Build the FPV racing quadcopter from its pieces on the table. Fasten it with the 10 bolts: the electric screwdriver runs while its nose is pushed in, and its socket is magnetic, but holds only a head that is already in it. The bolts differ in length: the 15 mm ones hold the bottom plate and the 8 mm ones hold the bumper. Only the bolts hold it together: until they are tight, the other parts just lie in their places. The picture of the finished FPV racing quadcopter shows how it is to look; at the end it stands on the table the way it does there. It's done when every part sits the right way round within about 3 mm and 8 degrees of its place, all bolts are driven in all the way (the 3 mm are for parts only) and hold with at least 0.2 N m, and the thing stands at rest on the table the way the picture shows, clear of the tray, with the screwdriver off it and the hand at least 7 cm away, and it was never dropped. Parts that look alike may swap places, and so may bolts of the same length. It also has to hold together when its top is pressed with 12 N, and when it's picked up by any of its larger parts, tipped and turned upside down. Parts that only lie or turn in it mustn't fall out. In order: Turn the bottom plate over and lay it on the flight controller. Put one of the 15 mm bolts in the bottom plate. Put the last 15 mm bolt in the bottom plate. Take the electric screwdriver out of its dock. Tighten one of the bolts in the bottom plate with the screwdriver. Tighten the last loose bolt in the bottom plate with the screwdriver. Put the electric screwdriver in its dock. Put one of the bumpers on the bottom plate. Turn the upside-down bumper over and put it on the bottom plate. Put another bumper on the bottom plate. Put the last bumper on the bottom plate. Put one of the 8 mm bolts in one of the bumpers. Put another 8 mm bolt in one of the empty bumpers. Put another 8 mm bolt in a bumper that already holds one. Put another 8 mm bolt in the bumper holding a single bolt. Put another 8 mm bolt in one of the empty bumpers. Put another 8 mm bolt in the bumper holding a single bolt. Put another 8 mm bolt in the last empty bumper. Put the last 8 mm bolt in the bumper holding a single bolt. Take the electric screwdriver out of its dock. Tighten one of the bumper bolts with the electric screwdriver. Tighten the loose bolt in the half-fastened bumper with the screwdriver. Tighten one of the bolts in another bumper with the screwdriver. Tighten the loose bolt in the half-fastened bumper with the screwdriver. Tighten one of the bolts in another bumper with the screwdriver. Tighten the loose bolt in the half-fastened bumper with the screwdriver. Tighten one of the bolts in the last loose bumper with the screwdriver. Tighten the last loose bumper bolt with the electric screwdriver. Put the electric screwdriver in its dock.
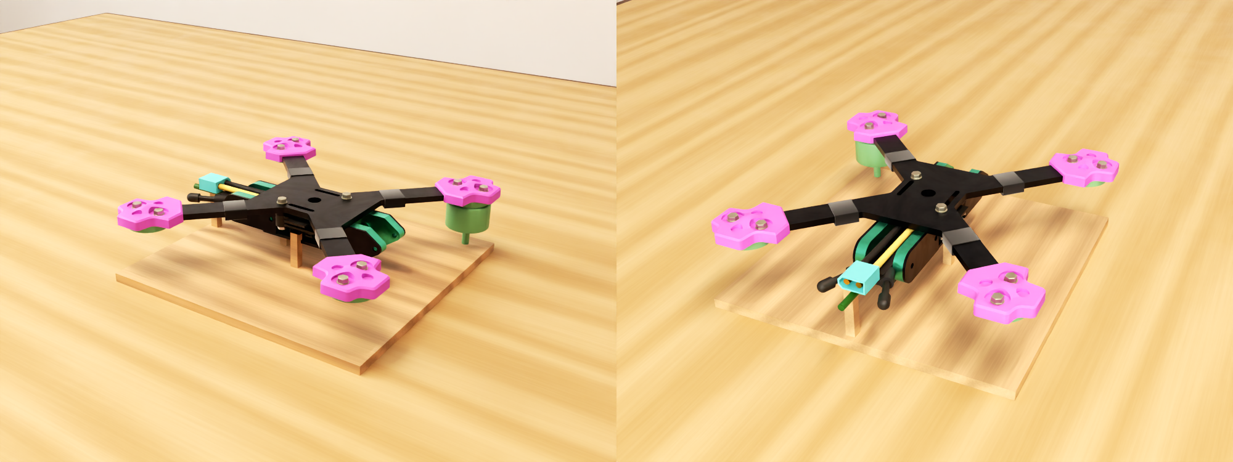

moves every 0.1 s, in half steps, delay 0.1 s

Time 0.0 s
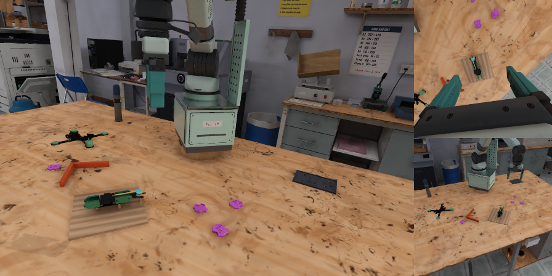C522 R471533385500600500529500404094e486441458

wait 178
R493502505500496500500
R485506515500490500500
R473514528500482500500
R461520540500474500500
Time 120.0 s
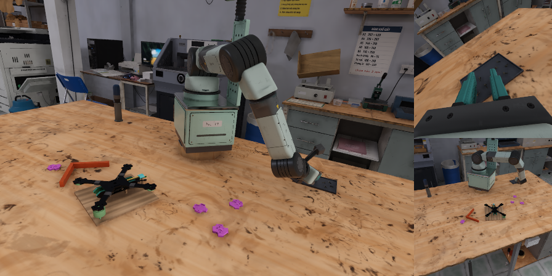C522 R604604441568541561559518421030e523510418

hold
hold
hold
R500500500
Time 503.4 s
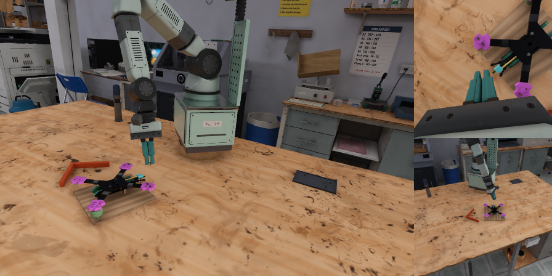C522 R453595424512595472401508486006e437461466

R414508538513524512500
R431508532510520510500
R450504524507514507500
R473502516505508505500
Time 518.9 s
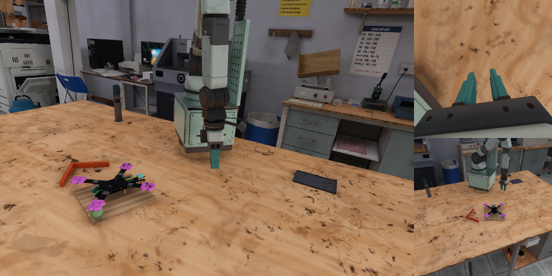C522 R515597432509600501511500401030e501457438

R554504505501462496500
R556504505501462496500
R556506507501462496500
R558506507501462496500
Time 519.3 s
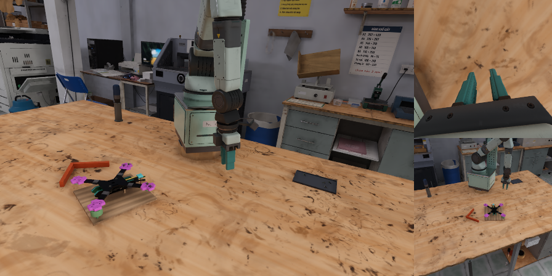C522 R526598434511599505538500408030e507459437

R558508505501462496500e516516489
R558508507502462498500
R559508509502462498500
R565506509503462495500
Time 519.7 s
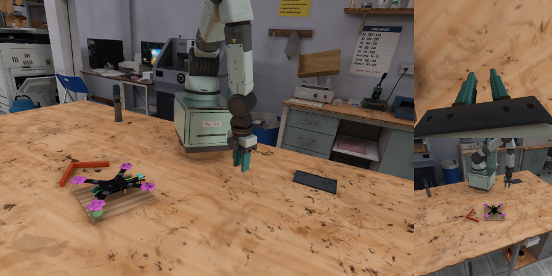C522 R538600435511599509562500421030e511462435

R567506509503462495500
R569506509504460497500
R569508511504460497500
R570508512504462497500
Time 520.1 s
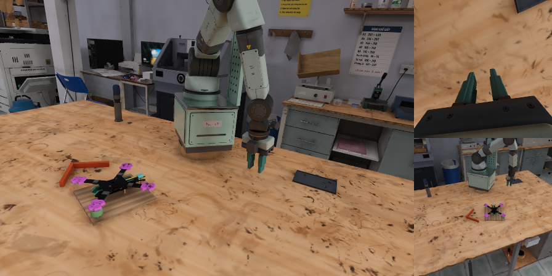C522 R552601437510598514581500442030e515468432

R571506516502462498500
R573506520502462498500e530534488
R574508524504462497500
R577510525504462499500
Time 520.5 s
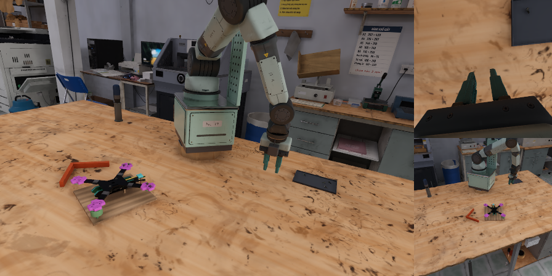C522 R565602441507598518593500462030e520472430

R577508527504462499500
R576510532504462499500
R577512538504462499500
R578512541504462499500
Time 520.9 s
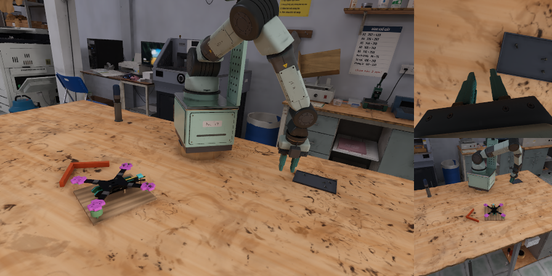C522 R581604447502598522599500489030e528481428

R578514541504462499500
R569514539504466499500
R560514537502468500500e544550505
R542510526502478500500
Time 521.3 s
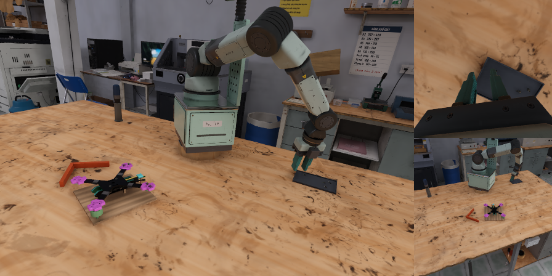C522 R596607456496597525599500515030e541491431

R528506517502486500500e514532497
R514502507
hold
hold
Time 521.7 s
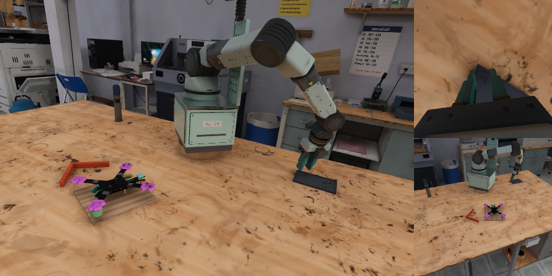C522 R601608459494597525597500524030e544497431

hold
R500500500
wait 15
R500500500500498500480
R500502500500500500500
R500504498500502500500
R500506498500504500500
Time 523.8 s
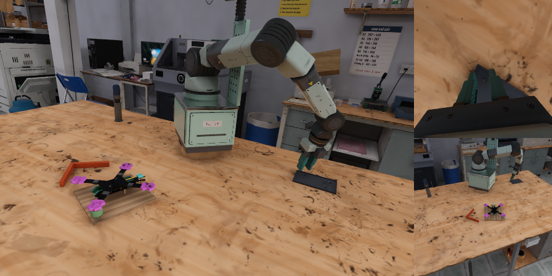C522 R601609459494597525597500524013e545498431

R502508498500504500500
R502510500500506500500
R502512500500506500500
R500512500
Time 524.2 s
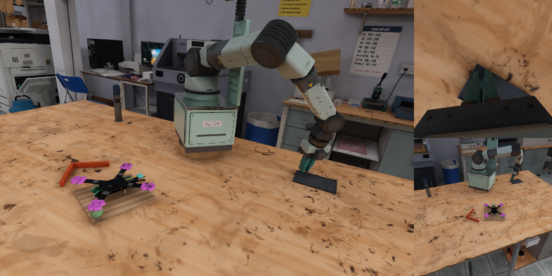C522 R601610458495597525598500521010e545498431

R500510500
R500508500
R500508500
R498506500
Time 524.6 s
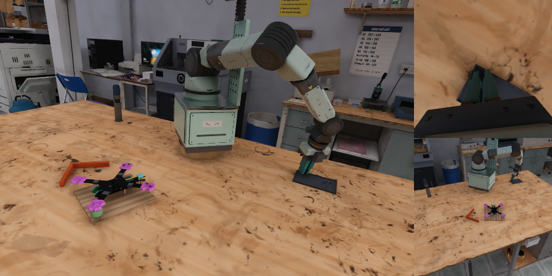C522 R601612458495597525598500519010e545500431

R498504500
R500504500
hold
R500500500
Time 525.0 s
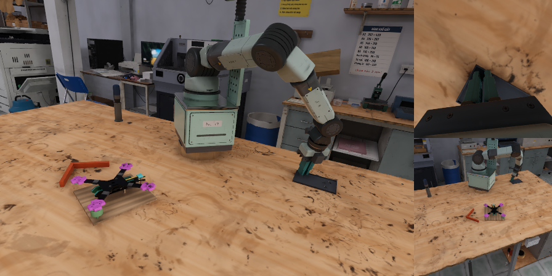C522 R601613458495597525598500519010e546500431

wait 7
R500500500500500500490
hold
hold
hold
hold
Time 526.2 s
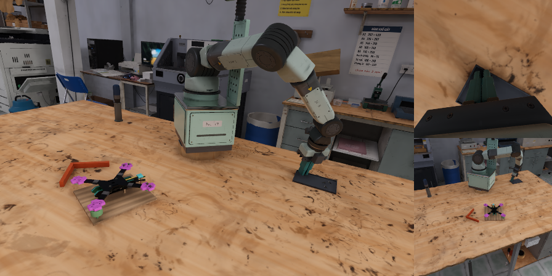C522 R601613458495597525598500519006e546500431

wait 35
R502498500
R502494500
R498488498
R489484496498500502500
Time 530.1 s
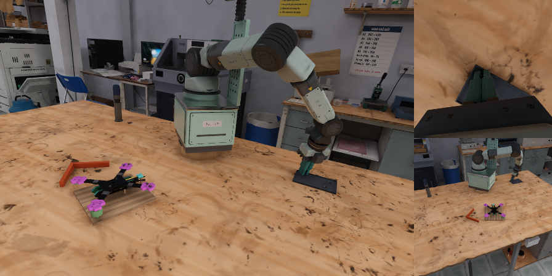C522 R601612458495597525598500520006e545499431

R473480489499496506500
R457478480498490511500
R436476468499486515500
R416476456500482520500
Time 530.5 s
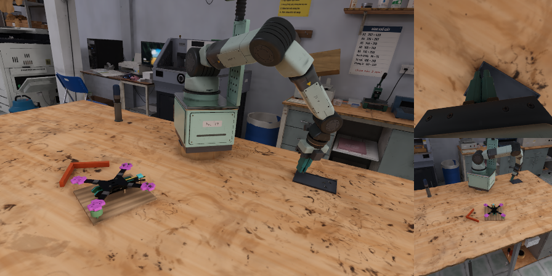C522 R595608456489597524597505524006e542495430

R404478448500480522500
R401480453501478524500e460484486
R396482451501478524500
R398484451501478524500
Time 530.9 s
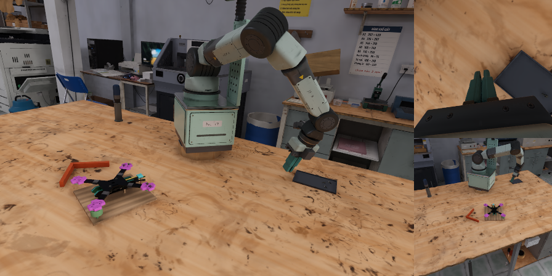C522 R575604446471593521591519537006e533491427

R400486451503478524500
R400484449505478524500
R398484449505478524500e463492489
R402484448505480524500
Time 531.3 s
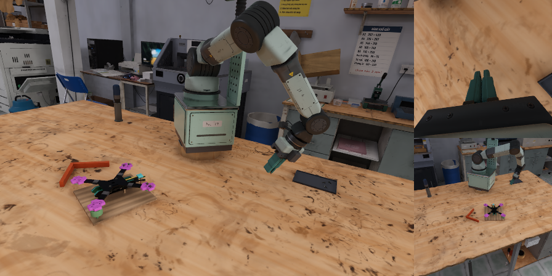C522 R556601436456588518581531550006e528488425

R400486447507480523500
R400486447509478523500
R402486448508478521500
R403486446508478521500
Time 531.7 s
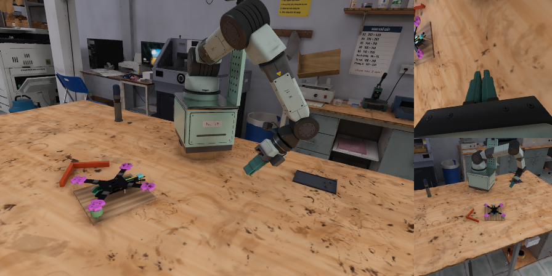C522 R533597424438577514565541564006e520487423

R406486448510478520500e467504490
R403488446512478520500
R406490450512480520500
R407488451512480518500
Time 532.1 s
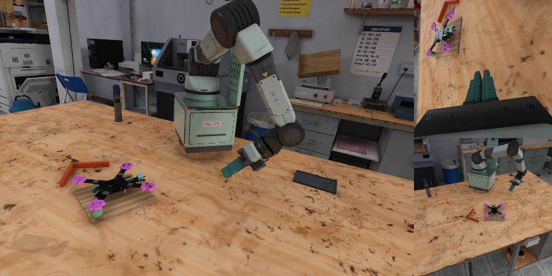C522 R513595413426567509549543576006e513487421

R405490452514478518500
R407494451514478518500
R406496450516478517500
R408494449515478515500
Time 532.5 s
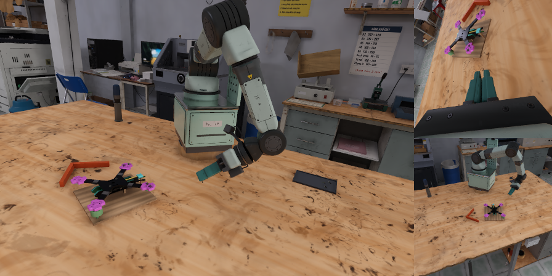C522 R494593403418556504531540586006e507489420

R406492448517478515500e462510493
R406492448517478515500
R408494447517478513500
R406496448519478513500
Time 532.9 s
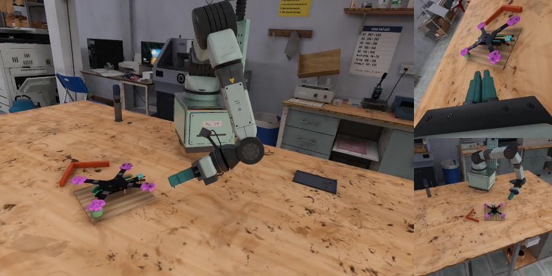C522 R476592394412548498516532594006e501490418

R403500446521478512500
R405500446520478510500
R407502445520478508500
R407504445520478508500
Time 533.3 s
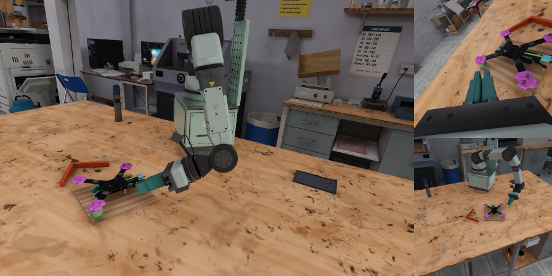C522 R454591381409541490497517599006e492493417

R417506451518480507500e459520498
R422506457518482507500
R442506467513486504500
R463504477509490502500
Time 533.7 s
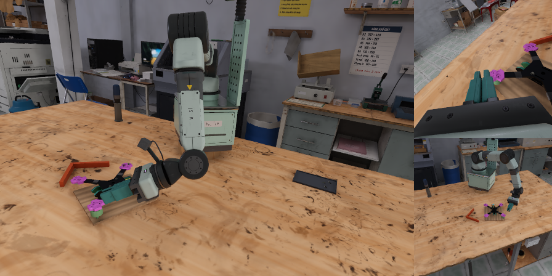C522 R439592372409538484485504599006e486496417

R481502487504494501500
hold
hold
hold
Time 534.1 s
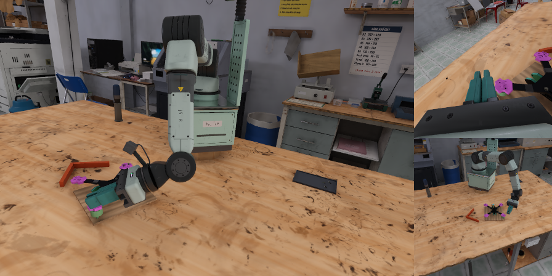C522 R434592369409538481480500598006e484498417

hold
R500500500
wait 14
R500502502
R499504504
R495504507
R495504507
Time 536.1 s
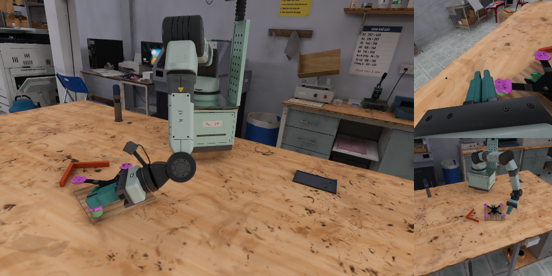C522 R433593370409538481480500598006e483498417

R494504509
R496506509
R494506509
R496504509
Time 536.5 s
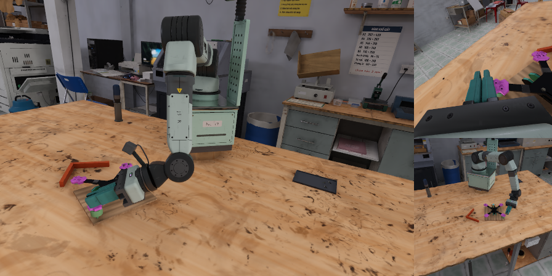C522 R432594372409538481480500598006e483498417

R494504511
R494504511
R492506510
R493504507
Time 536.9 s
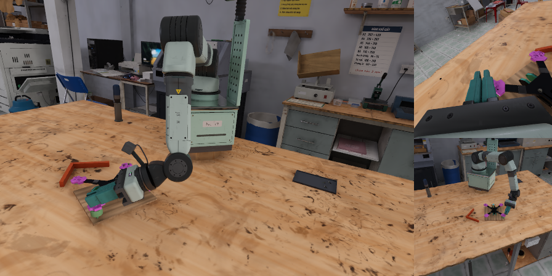C522 R431595374409538481480500598006e482498417

R494504509
R494502509
R494504509
R496504509
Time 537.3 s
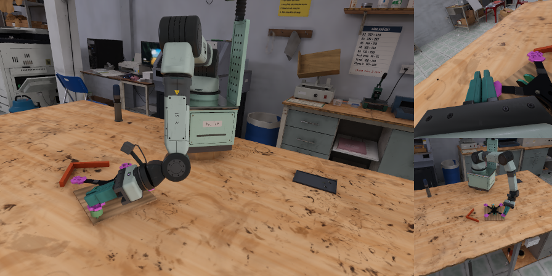C522 R430596375409538481480500598006e482498417

R496504509
R495502507
R496504503
R498504500
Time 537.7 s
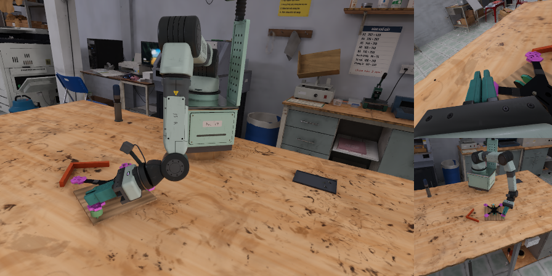C522 R429596377409538481480500598006e481498417

R500506500
R500506500
R502506500
R500504500
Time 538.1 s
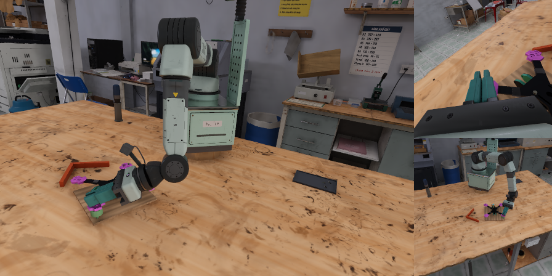C522 R429598377409538481480500598006e481499417

R500504500
R500500500
hold
hold
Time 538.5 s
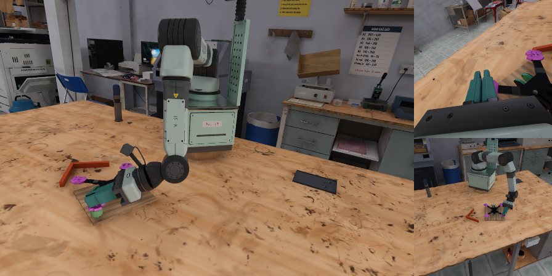C522 R429598377409538481480500598006e481499417

hold
hold
hold
hold
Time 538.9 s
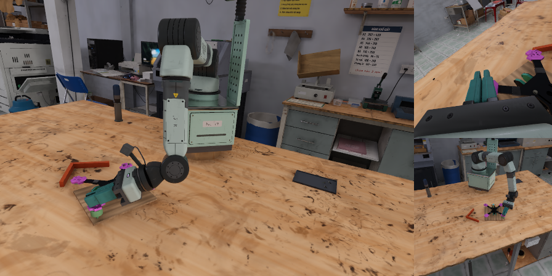C522 R429598377409538481480500598006e481499417

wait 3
R500502502
R498502502
R498504502
R498504500
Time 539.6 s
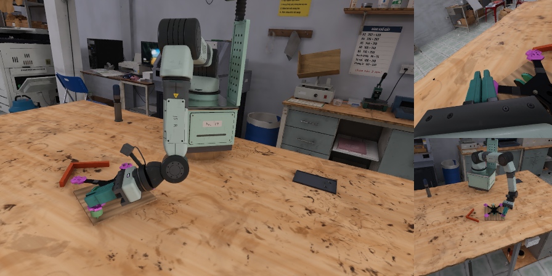C522 R429598377409538481480500598006e481499417

R498504498
R497504496
hold
R498504498
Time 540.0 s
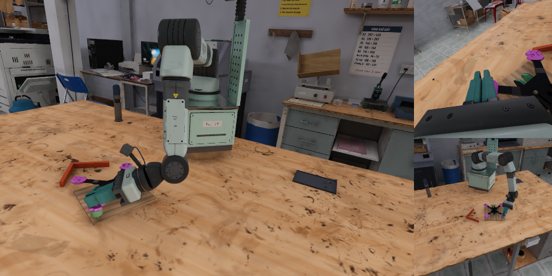C522 R429598377409538482480500598006e481500417

R498504500
R496504501
hold
hold
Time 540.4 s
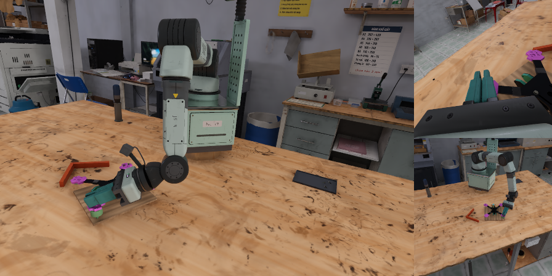C522 R428598377409538481480500598006e481500417

hold
R500502498499500504500
R500502498498500509500
R502500498497500517500
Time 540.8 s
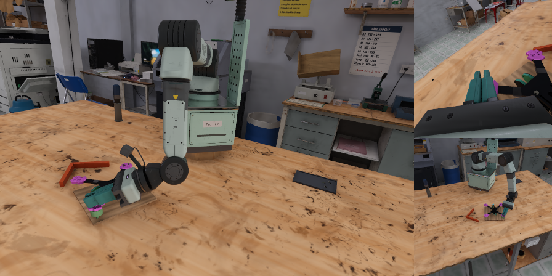C522 R428598377408535481480500598006e482501416

R504500499495500524500
R504500499493498526500
R504500501493498526500
R506500501495500526500
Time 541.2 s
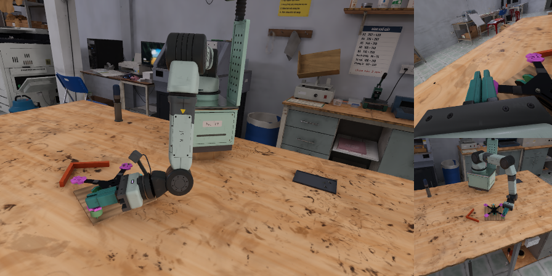C522 R429598377404519480479500598006e488510414

R504502501495500524500
R504502501496500519500
R504502501498500513500
R502504502499500506500
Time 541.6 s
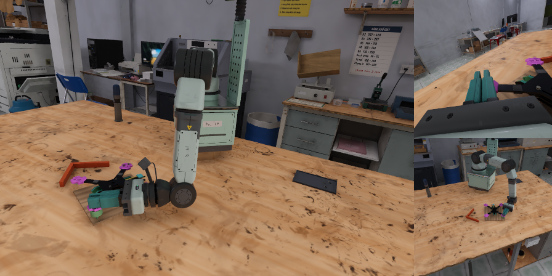C522 R430598377402505479479500598006e491517414

hold
hold
hold
hold
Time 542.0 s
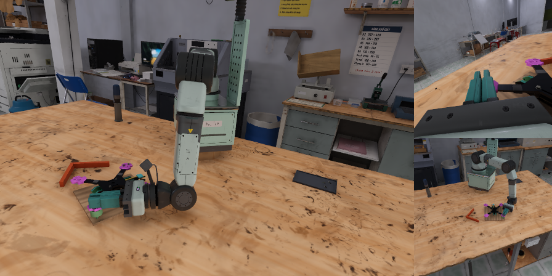C522 R430598377402502479479500598006e492519414

R500504500502500498514
R500504500502500498505
hold
R498502502
